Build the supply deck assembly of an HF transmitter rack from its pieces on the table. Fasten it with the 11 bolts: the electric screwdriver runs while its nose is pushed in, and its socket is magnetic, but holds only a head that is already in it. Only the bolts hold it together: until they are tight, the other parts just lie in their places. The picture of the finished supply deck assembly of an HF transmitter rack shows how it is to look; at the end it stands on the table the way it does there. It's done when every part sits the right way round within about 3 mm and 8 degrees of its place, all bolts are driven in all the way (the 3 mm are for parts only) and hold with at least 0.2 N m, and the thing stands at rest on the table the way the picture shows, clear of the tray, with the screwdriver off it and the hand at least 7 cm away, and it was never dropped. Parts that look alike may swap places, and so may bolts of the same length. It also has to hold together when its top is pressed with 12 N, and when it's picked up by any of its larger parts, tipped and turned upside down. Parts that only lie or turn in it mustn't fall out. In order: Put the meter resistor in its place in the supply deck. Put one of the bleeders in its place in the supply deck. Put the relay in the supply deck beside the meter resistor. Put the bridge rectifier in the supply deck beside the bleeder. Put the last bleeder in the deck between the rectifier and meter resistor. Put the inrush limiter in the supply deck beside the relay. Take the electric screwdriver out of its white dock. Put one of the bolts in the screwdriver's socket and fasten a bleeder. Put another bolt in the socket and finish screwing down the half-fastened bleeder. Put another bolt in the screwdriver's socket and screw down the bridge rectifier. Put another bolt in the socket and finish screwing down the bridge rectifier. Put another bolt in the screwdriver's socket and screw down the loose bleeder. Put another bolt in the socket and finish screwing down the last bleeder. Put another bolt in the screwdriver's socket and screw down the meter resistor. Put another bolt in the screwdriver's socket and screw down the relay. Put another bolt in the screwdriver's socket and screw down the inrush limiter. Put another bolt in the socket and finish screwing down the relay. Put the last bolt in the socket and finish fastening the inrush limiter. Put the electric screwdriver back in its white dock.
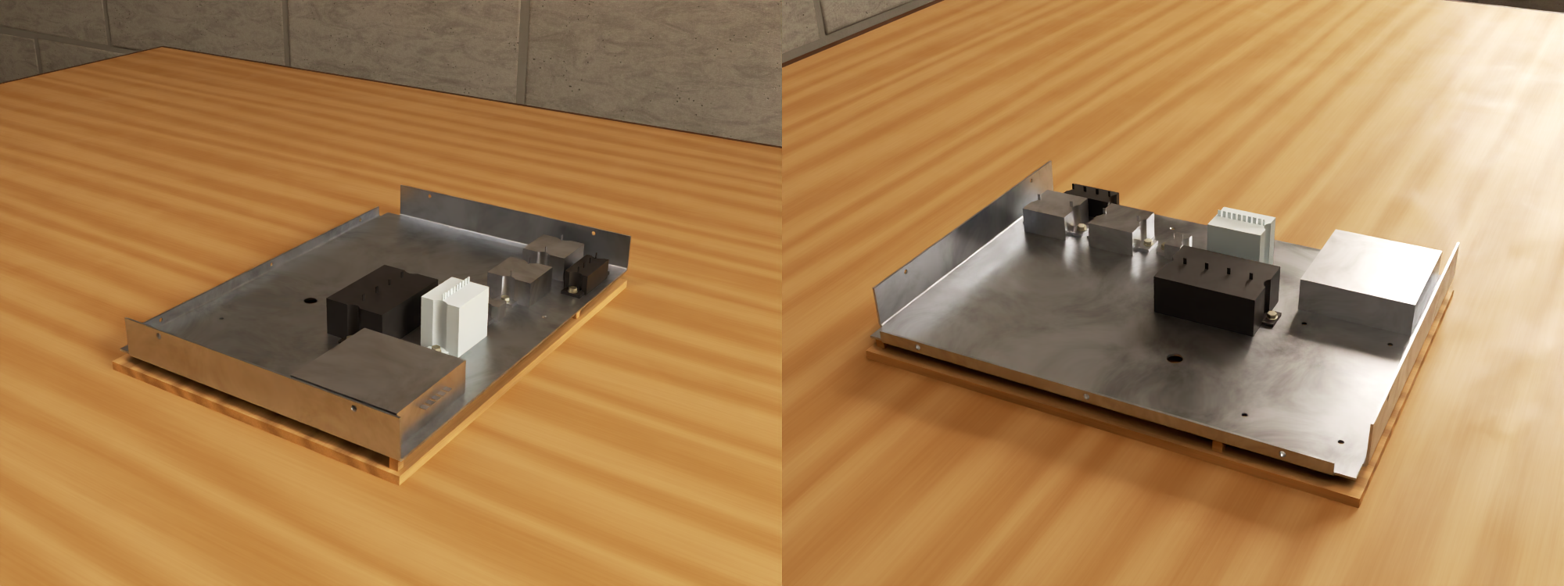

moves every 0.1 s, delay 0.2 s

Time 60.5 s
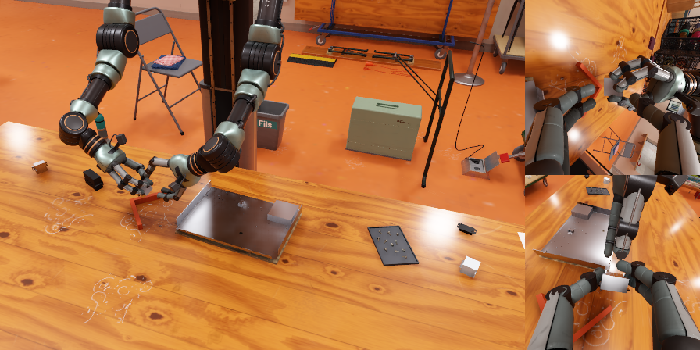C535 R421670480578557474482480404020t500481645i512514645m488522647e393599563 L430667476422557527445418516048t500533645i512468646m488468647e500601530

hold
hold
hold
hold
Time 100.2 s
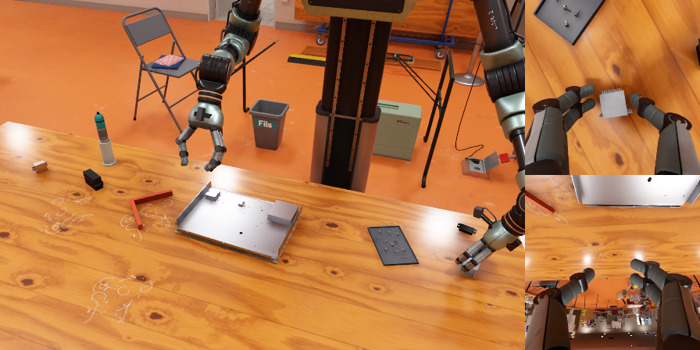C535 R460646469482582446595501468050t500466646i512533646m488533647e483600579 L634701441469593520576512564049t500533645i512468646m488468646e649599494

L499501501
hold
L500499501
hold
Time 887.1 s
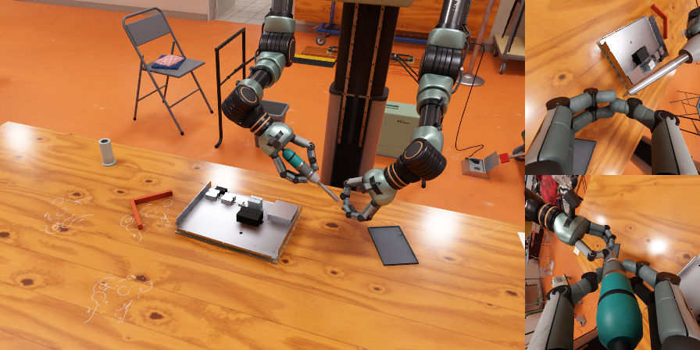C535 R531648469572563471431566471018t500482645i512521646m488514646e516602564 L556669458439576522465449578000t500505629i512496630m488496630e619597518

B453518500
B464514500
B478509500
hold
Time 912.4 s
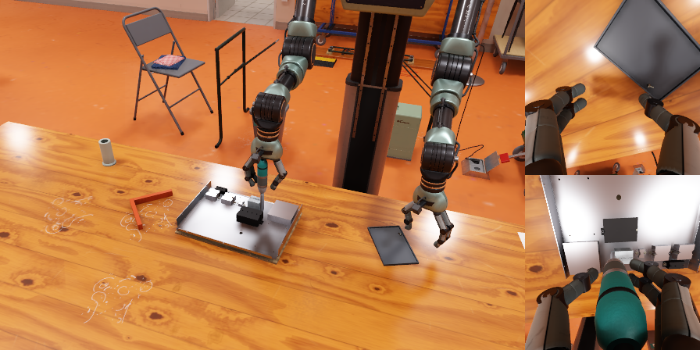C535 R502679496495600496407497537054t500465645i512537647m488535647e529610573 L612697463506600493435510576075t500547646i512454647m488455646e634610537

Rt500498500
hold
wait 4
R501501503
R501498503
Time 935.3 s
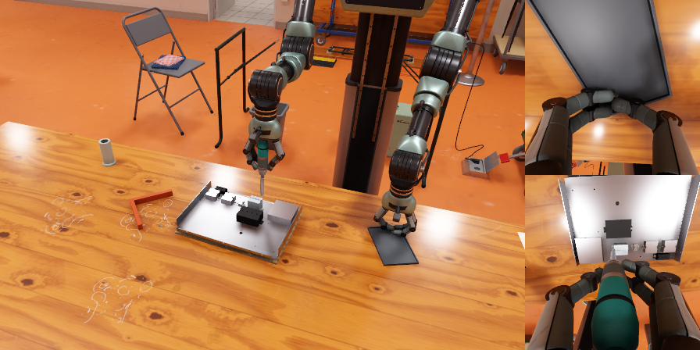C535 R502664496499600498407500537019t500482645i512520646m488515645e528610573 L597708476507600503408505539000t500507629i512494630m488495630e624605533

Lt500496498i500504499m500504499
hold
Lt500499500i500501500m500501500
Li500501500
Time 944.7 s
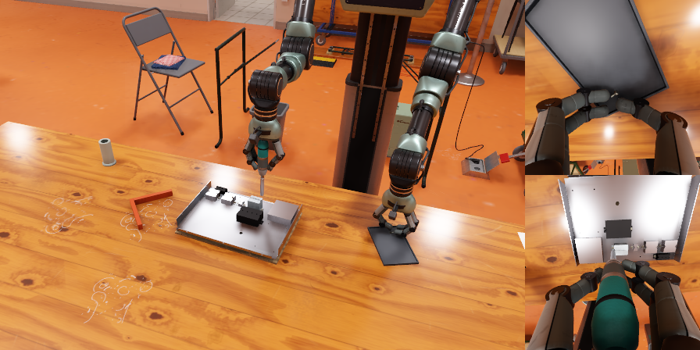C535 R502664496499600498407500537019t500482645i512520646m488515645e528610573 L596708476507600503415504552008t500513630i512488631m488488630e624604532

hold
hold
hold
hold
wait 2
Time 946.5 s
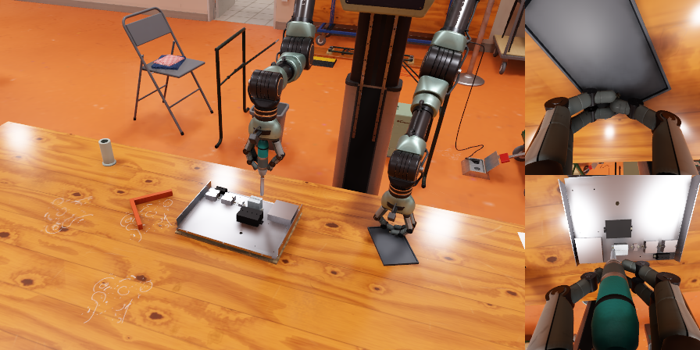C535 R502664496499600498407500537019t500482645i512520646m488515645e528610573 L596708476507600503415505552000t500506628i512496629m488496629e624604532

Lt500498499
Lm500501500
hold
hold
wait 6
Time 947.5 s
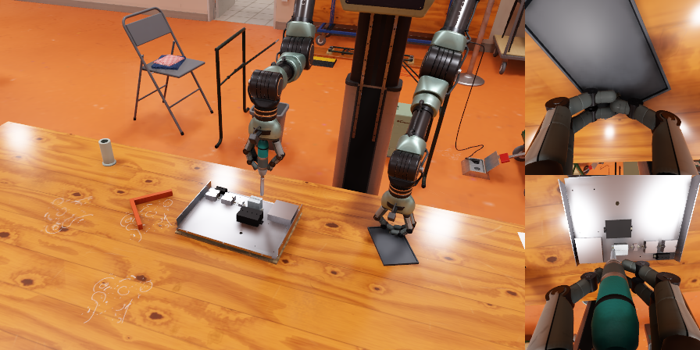C535 R502664496499600498407500537019t500482645i512520646m488515645e528610573 L596708476507600503415505552000t500506628i512496630m488496630e624604532

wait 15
R505497500499498497500 L502494501
R513494499497494492500 L505484500
R523492498494489486500 L507472499500500501500
R531490497491485481500 L509462499500501502500
R537489497489483478500 L502462500502505507500
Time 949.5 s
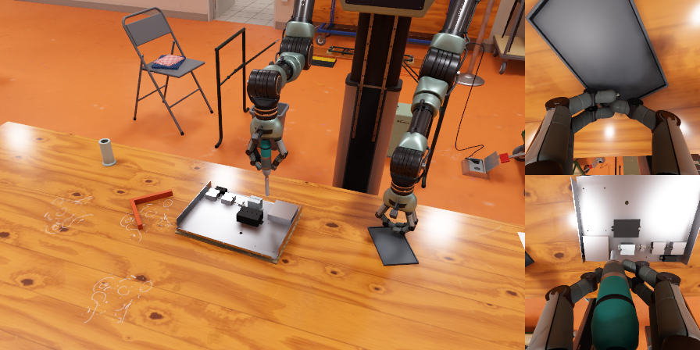C535 R507662495511599494405512528019t500482645i512520646m488515645e527610574 L598702475507600503415504552000t500506628i512496630m488496630e626609538

R540488495486483476500 L486471501506511516500
R542488495484483475500 L473480501508515523500i500502499
R544488494482484475500m500486494 L468483501507516527500t500498499m500502499
R543491494482487477500 L468485502504515528500t500497499
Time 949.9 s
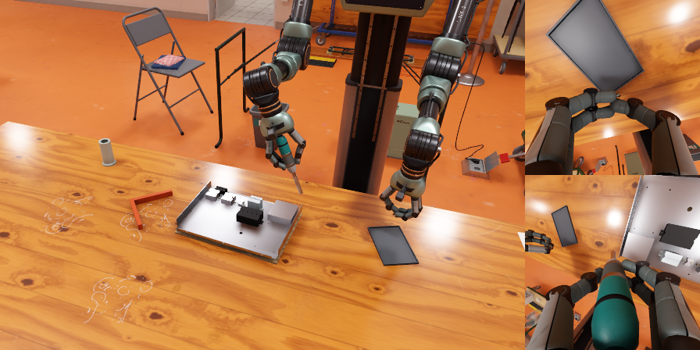C535 R525658492546587483411546499019t500482645i512520646m488515645e525612577 L592690476487599510424483563000t500505628i512496630m488496630e630611541

R543496494483489479500 L468485502501514529500t500497498i500503499m500503499
R538501494487493485500 L471486503499512527500t500496498
R527507494493497493500 L478488502499508521500
R517509496 L484491502499505515500
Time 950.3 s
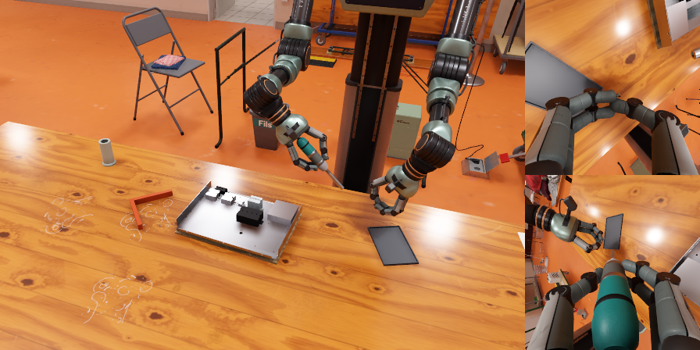C535 R542656489571566474430566473019t500482645i512520646m488515645e527613579 L578684477453586519451456575000t500505629i512496630m488497630e633610537

R508505498 L492495502499502509500t500497498
R503501500 L496498502499501505500
R502499501i500475489
R502500501 L499498501500501502500
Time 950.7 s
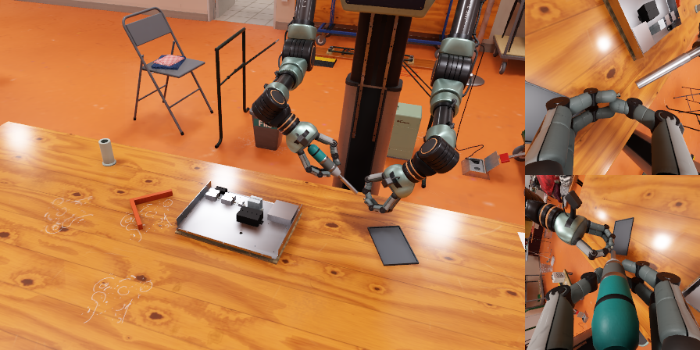C535 R547659487572564474431567471019t500482645i512520646m488515645e529613578 L573682477442578521461450578000t500505629i512496630m488497630e634610536

R502500501 L499498501
R502500500 L499498501499500501500
R502500500 L499498502499500501500
hold
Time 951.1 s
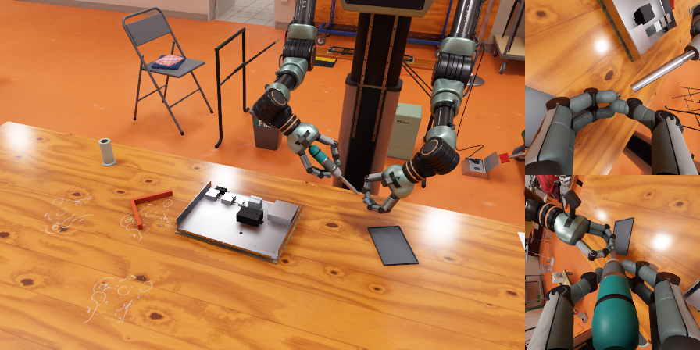C535 R548660487572564474431567471019t500482645i512520646m488515645e530613578 L572681477440577521464450579000t500505629i512496630m488497630e634610535

R501499502
hold
hold
R500498501
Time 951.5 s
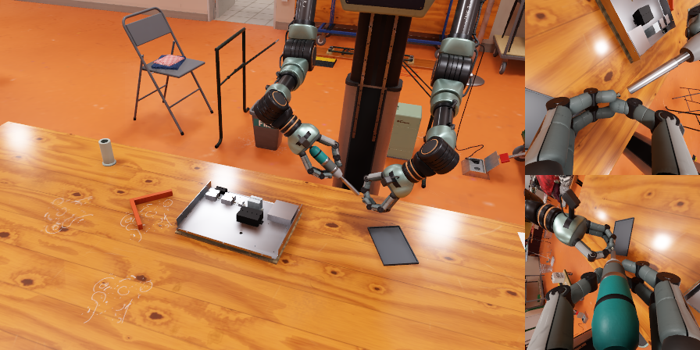C535 R548660487572564474431567471019t500482645i512520646m488515645e530613578 L572681477439577521464450579000t500505629i512496630m488497630e634610536

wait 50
R501498500
R503498498m500486495
R504499496
R504500496
R504500498
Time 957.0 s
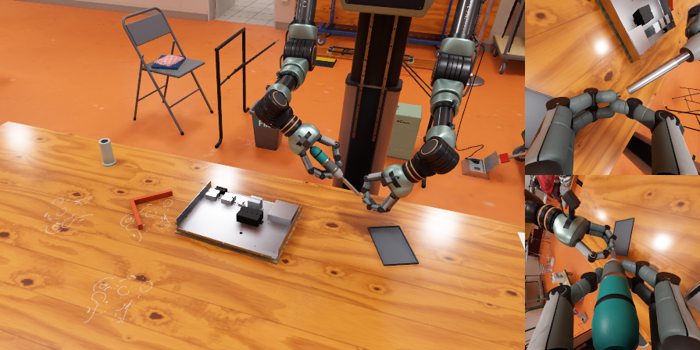C535 R549660486573564474431567471019t500482645i512520646m488515645e531612577 L572681477439577521464450579000t500505629i512496630m488497630e634610536

R503500500 L500498501
R502500501499500500500
R502499501498498501500
R502499501495495502500
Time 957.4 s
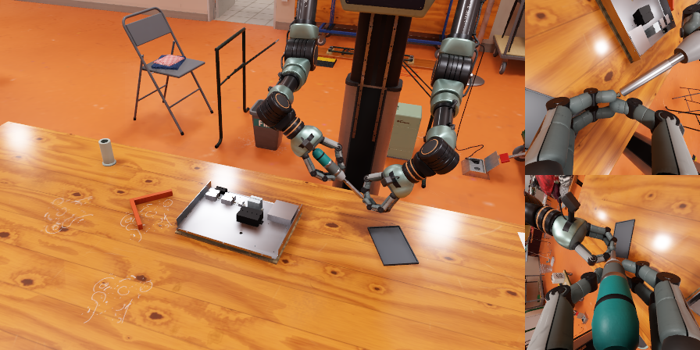C535 R550661485572564474431566471019t500482645i512520646m488515645e531612576 L572681477439577521464450579000t500505629i512496630m488497630e634610536

R501499500490492503500
R500500500486488504500
R500500500483484506500
R500499500480482507500
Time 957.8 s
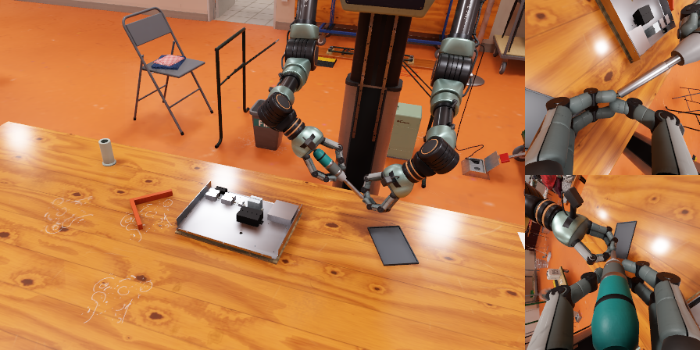C535 R550661484573563473432561459019t500482645i512520646m488515645e531612576 L572681477439577521464450579000t500505629i512496630m488497630e634610536

R500499501480482507500
R500499502479482507500
R499499502479482507500
R499500501480482507500
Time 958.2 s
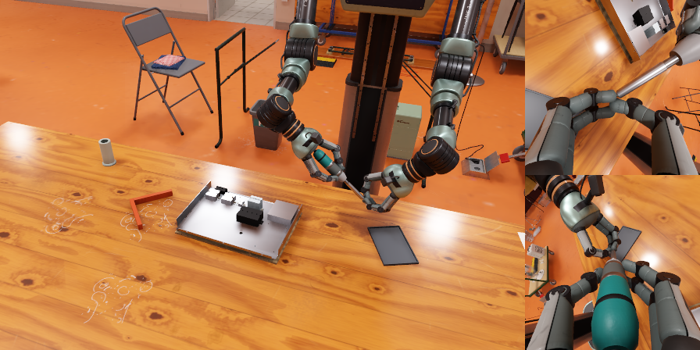C535 R550662484573563474440541431019t500482645i512520646m488515645e531611575 L572681477439577521464450579000t500505629i512497630m488497630e634610536

R498500500480482507500
R499499499479481507500
R500498499480482507500
R500498500479482507500
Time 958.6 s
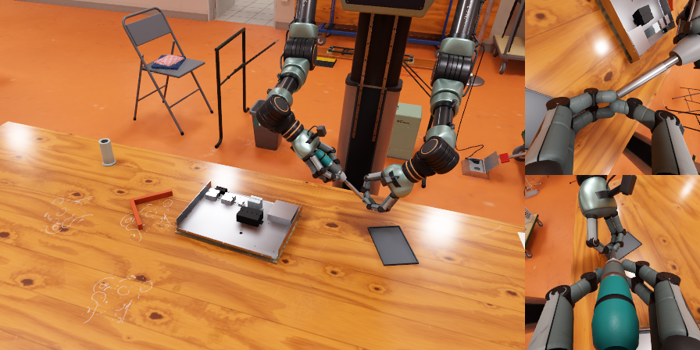C535 R550662484573563475459511409019t500482645i512520646m488515645e530611574 L572681477439577521464450579000t500505629i512497630m488497630e634610536

R501498500479482507500
R501498500480482507500
R501498500480482507500
R501499500480482507500
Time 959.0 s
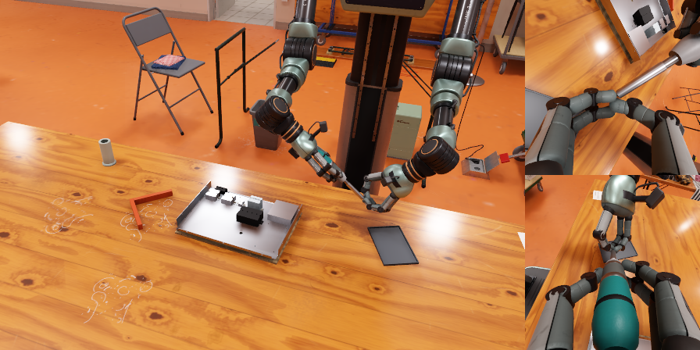C535 R550662483574563476489476404019t500482645i512520646m488515645e530610573 L572681477439577521464450579000t500505629i512497630m488497630e634610536

R501499500481484506500 Lt500498499i500502499m500501499
R501499500484486505500 L500499501
R501499500489490504500
R501499501494494502500 Lt500497498i500503498m500503499
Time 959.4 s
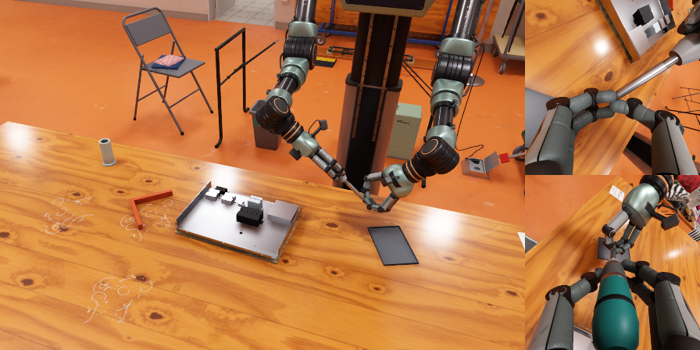C535 R550662483574563476516450415019t500482645i512520646m488515645e530610572 L572681477439577521464450579000t500505629i512496630m488496630e634610536

R501499501497498501500 Lt500498499i500502499m500502499
hold
R501498501500500500500
hold
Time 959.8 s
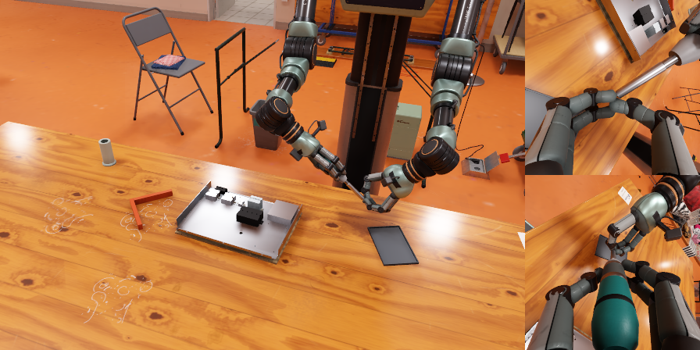C535 R550662482573564477524444421019t500482645i512520646m488515645e530610572 L572681477439577521464450579000t500505629i512496630m488496630e634610536

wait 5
Lt500499499m500501499
hold
hold
Lm500501500
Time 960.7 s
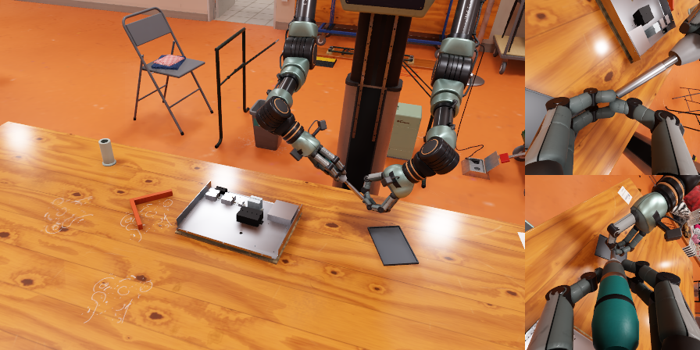C535 R550662482573564477524444421019t500482645i512520646m488515645e530609571 L572681477439577521464450579000t500505629i512496630m488496630e634610536

R501499502501502499500
R500498503513512495500 Li500501500
R499497504528525490500
R499497504535531488500
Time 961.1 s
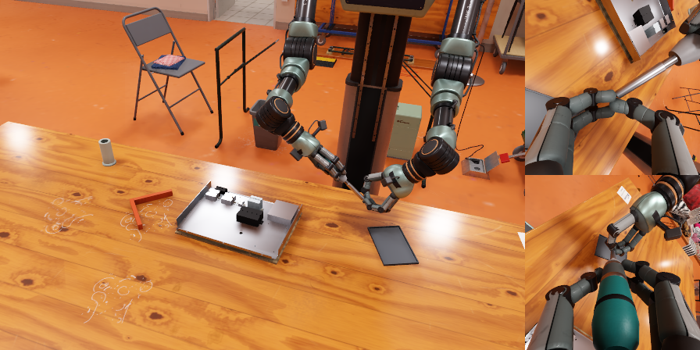C535 R550662483574564476516450415019t500482645i512520646m488515645e530610572 L572681477439577521464450579000t500505629i512496630m488496630e634610536

R498496504536532488500 Li500501499
R498495504537533487500 Lt500499500
R497494504537533487500
R497494504537533487500
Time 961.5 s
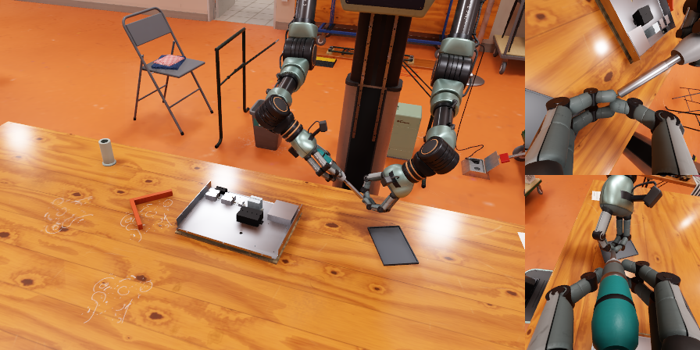C535 R549661484573563475473494404019t500482645i512520646m488515645e530611573 L572681477439577521464450579000t500505629i512496630m488496630e634610536

R497494505537534487500
R499496507536533487500
R500498509535531488500
R501499507523520492500
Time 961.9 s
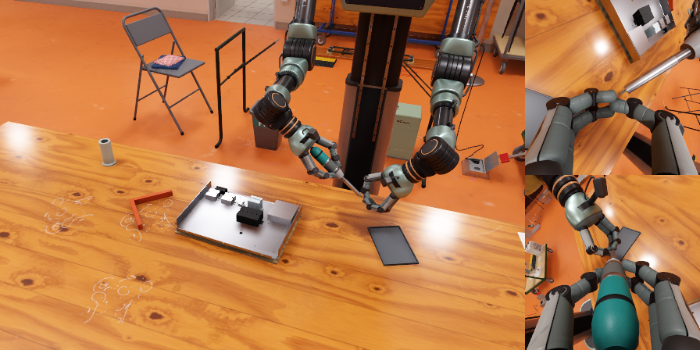C535 R548660486573563473435553446019t500482645i512520646m488515645e530612577 L572681477439577521464450579000t500505629i512497630m488496630e634610536

R501499504509508497500
hold
hold
hold
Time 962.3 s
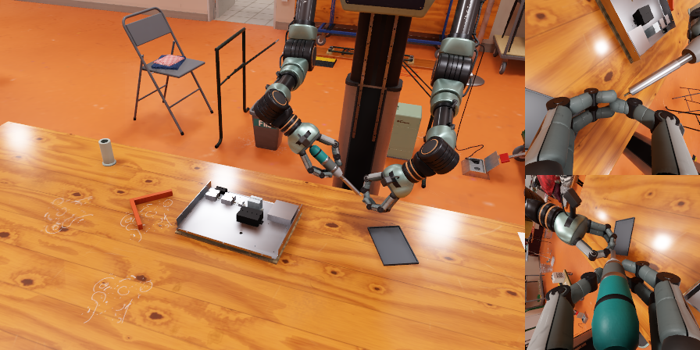C535 R548660487573563473431567471019t500482645i512520646m488515645e530613579 L572681477439577521464450579000t500505629i512497630m488496630e634610536

R500498501
R500498501500500500500
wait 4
Rm500486494
hold
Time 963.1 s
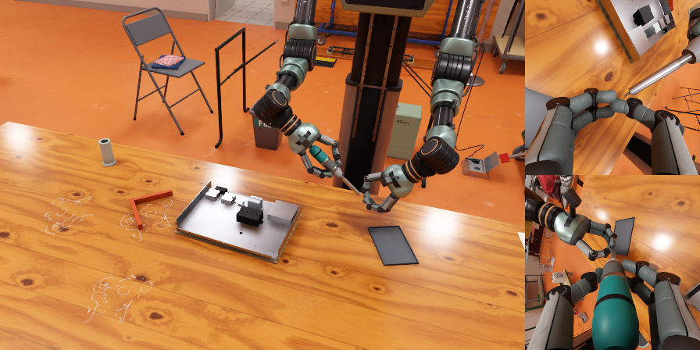C535 R548660487573563473431567471019t500482645i512520646m488515645e530613578 L572681477439577521464450579000t500505629i512497630m488496630e634610536

hold
hold
hold
hold
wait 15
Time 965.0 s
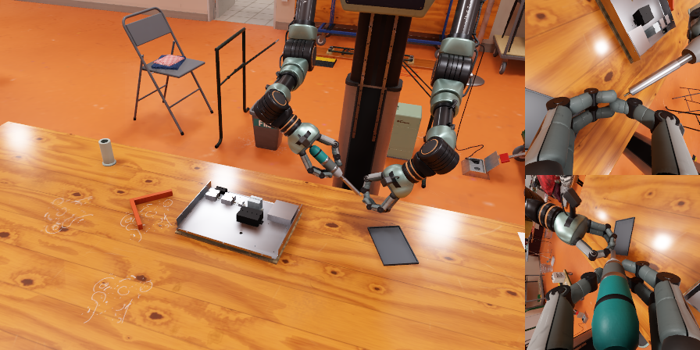C535 R548660487573563473431567471019t500482645i512520646m488515645e530613578 L572681477439577521464450579000t500505629i512497630m488496630e634610536

hold
hold
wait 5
R497498501501501502500 L506496502495503500500t500501500i500499501m500499500
R492499500503502503500 L512492503489508499500t500504500i500495501m500496500
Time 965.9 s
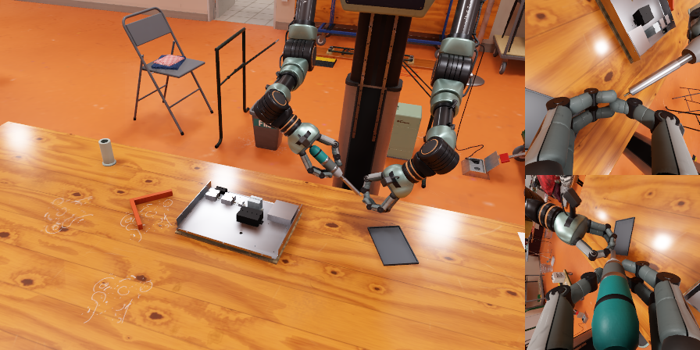C535 R548660487573563473431567471019t500482645i512520646m488515645e530613578 L572681477439577521464450579000t500505629i512497630m488496630e634610536

R488499500505503505500 L520488505482513497500t500507500i500492501m500493500
R486500499507504507500 L525484506477517496500
R483499498508505509500 L528483507475519494500t500504500
R480500498509505510500 L528483506475521493500m500498500
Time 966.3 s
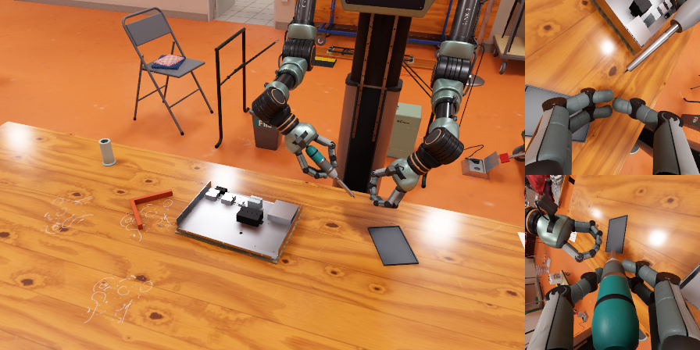C535 R543660487567570475426563478019t500482645i512520646m488515645e529612577 L579677478445583512478472593003t500511629i512491631m488491630e639615546

R477500497509506511500 L528483505476522492500
R476501496510507511500 L529483505476523491500
R476501497510508512500 L528483506477524490500
R475501498509508513500 L528484506479524489500
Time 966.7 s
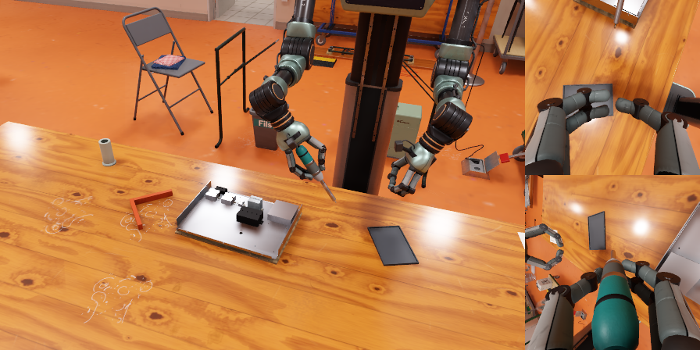C535 R533662485553582481416553494019t500482645i512520646m488515645e527610572 L592670479456590495509509599007t500512629i512489631m488489631e644619558

R475500498508508513500 L528485505480524488500
R475500497508509513500 L528485505480525487500
R476500497508509513500 L527485505481526487500
R476500497508509514500 L527485505482526486500
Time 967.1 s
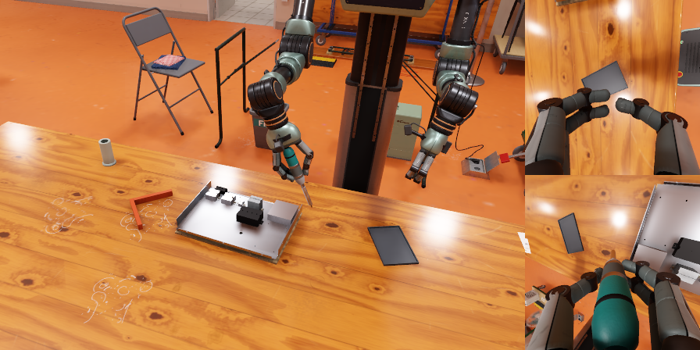C535 R522663484535593487408537511019t500482645i512520646m488514645e526606568 L604663481468593481546533582007t500512629i512489631m488489631e649621567

R476501497507509514500 L527485505482526486500
R476501497506509514500 L527485506483527486500
R477502498505509513500 L527485506484527485500
R479502498504508512500 L526485505484527484500
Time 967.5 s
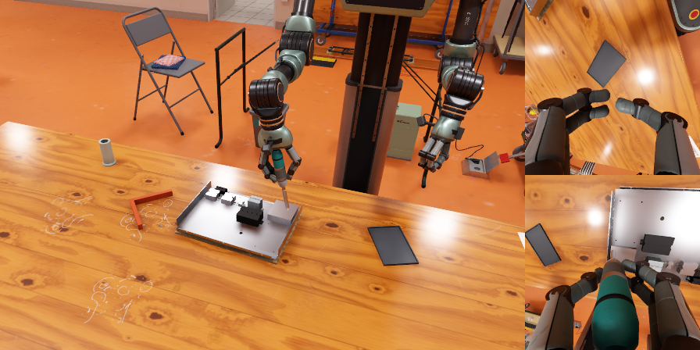C535 R511664483515599494405516527018t500482645i512520646m488514645e526602562 L615657483476591467579538548007t500512629i512489631m488489631e657621575

R484504498503506509500 L526486505485527484500
R489506498502504507500 L526486505485527484500
R494507500501502504500 L525487505486526485500
R498507501500501502500 L524487505487524486500
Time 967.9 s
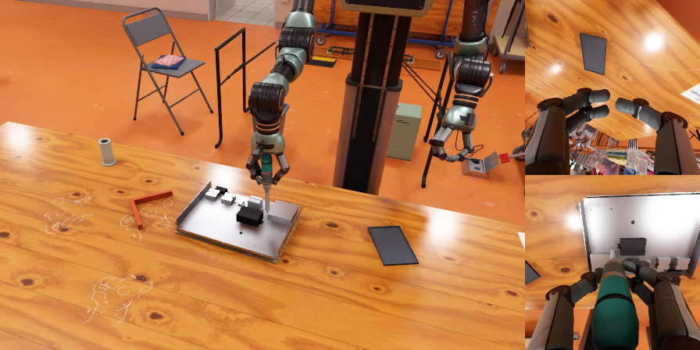C535 R503667481501600499407501536018t500482645i512520646m488514645e525599558 L627651484482588455597522504007t500512629i512489631m488489631e671618581

R499505502 L520489505490519488500
R500503501 L514492504493514491500
R500503501 L509495502495510494500
R500503501 L505497501497506496500
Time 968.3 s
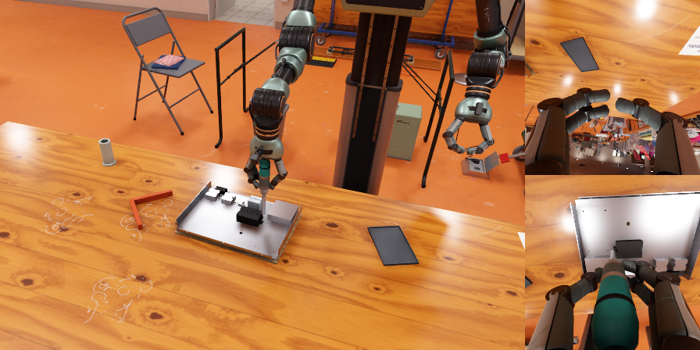C535 R503670482499600499407499537018t500482645i512520646m488514645e525598558 L635646485482583448596503473007t500512629i512489631m488489631e688612582

L503498501498503498500
hold
hold
hold
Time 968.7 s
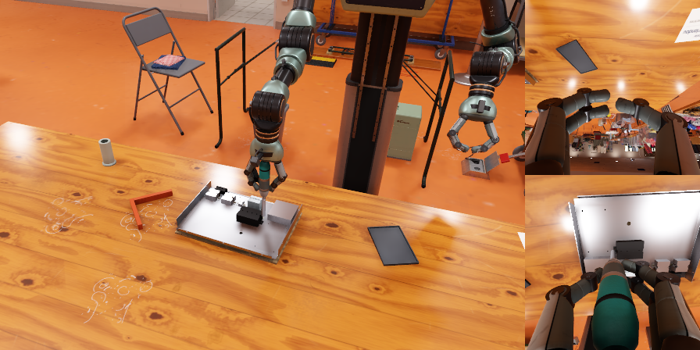C535 R503671481499600499407499537018t500482645i512520646m488514645e525598557 L637646485482582446594499467007t500512629i512489631m488489631e692610582

hold
hold
hold
hold
R500498501
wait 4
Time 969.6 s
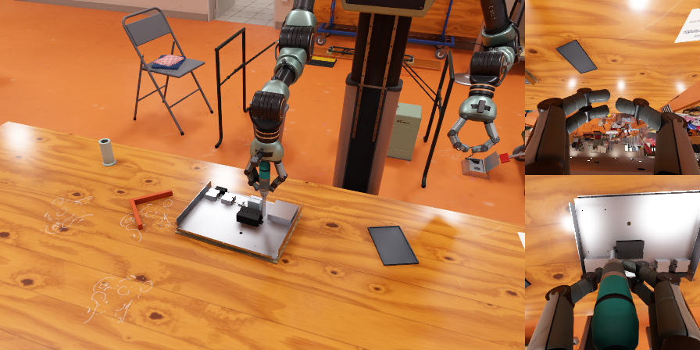C535 R503671481499600499407499537018t500482645i512520646m488514645e525598557 L637646485482582446594499467007t500512629i512489631m488489631e692609582

hold
hold
hold
Rm500487495
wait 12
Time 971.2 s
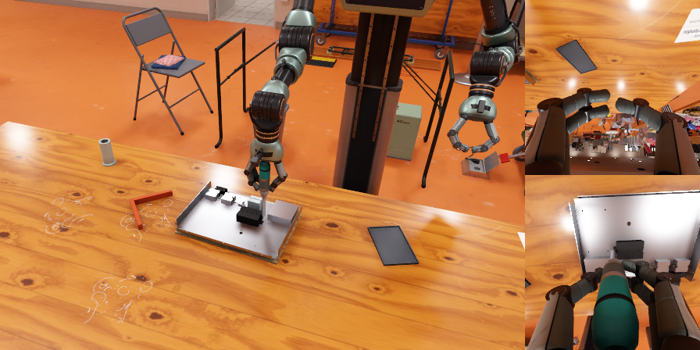C535 R503671481499600499407499537018t500482645i512520646m488514645e525598557 L637646485482582446594499467007t500512629i512489631m488489631e692609582

R499499501
R499501501
R499502501
R498502502
R498502503
R498503502
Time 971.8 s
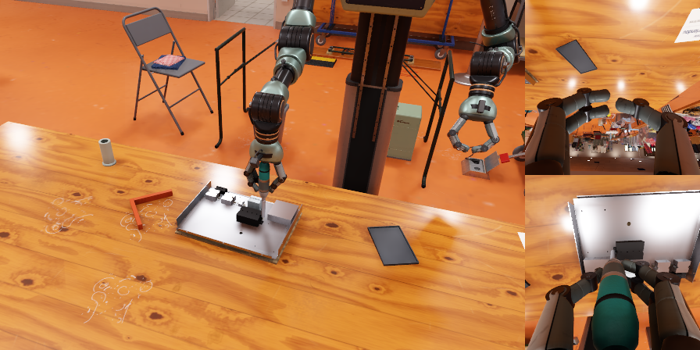C535 R502672481499600499407499537018t500482645i512520646m488514645e525597557 L637646485482582446594499467007t500512629i512489631m488489631e692609582

R499504502
R500503501
hold
hold
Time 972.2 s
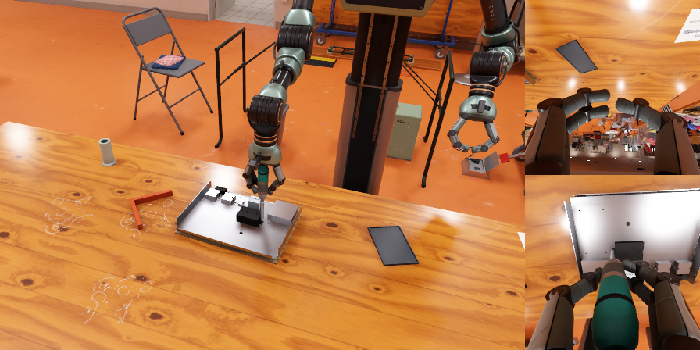C535 R502675482499600499407499537018t500482645i512520646m488514645e524597557 L637646485482582446594499467007t500512629i512489631m488489631e692609582

hold
hold
hold
hold
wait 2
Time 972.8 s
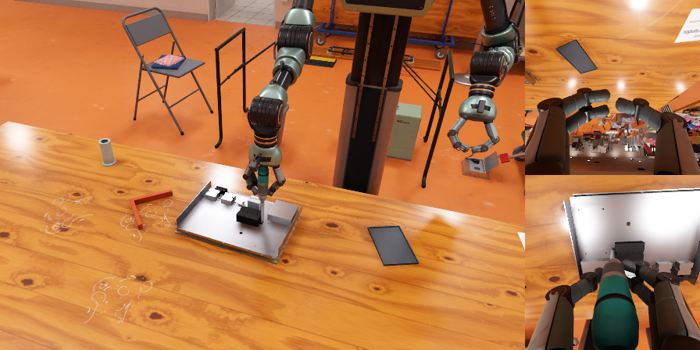C535 R502675482499600499407499537018t500482645i512520646m488514645e524597557 L637646485482582446594499467007t500512629i512489631m488489631e692609582

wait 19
R499498502
hold
R499499502
hold
hold
R500499501
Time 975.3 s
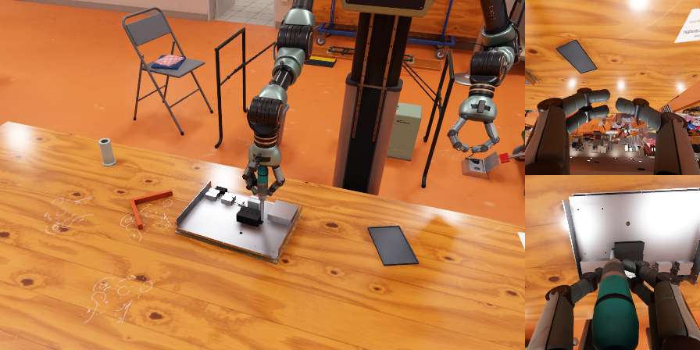C535 R502675482499600499407499537018t500482645i512520646m488514645e524597557 L637646485482582446594499467007t500512629i512489631m488489631e692609582

R500500502
hold
R499499502
R499500501
R500500501
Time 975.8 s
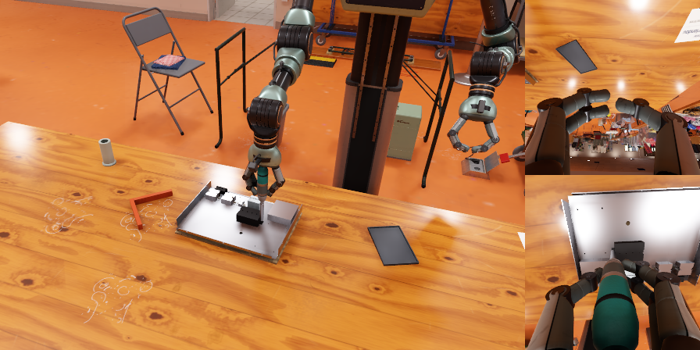C535 R501676482499600499407499537018t500482645i512520646m488514645e524597557 L637646485482582446594499467007t500512629i512489631m488489631e692609582

R500500501
R500500502
R500500501
hold
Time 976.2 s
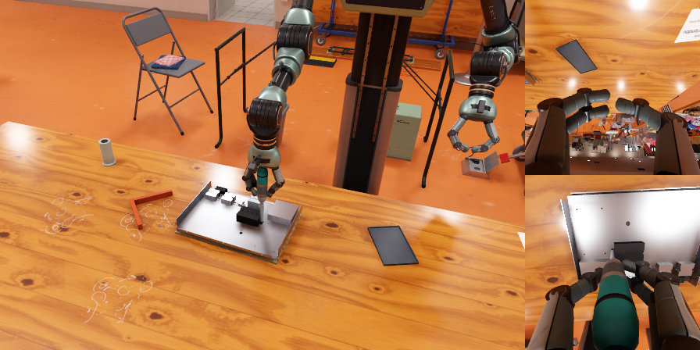C535 R501677482499600499407499537018t500482645i512520646m488514645e524596556 L637646485482582446594499467007t500512629i512489631m488489631e692609582

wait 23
R500499502
R500502502
R500503502
R500504502
